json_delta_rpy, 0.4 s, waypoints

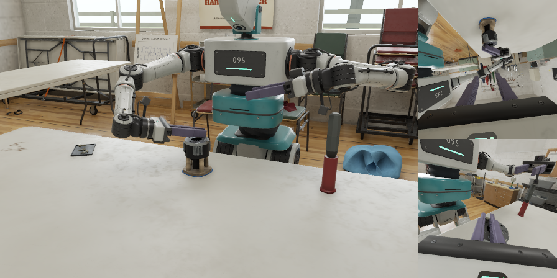R 413 -27 128, -66 73 -19, 74 67 2, 13. L 410 149 273, 0 -97 -26, 100 0 0, 50. Base. Camera 1467 507 515, -85 -41 -33, -43 90 -1

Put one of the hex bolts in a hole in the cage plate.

{"right": {"position": {"x": 0.1, "y": 0.0, "z": 0.0}, "rotation": {"roll": 0.2, "pitch": 0.0, "yaw": 0.0}, "grip": 0.22}, "left": {"rotation": {"roll": -0.1, "pitch": -0.1, "yaw": 0.0}}}
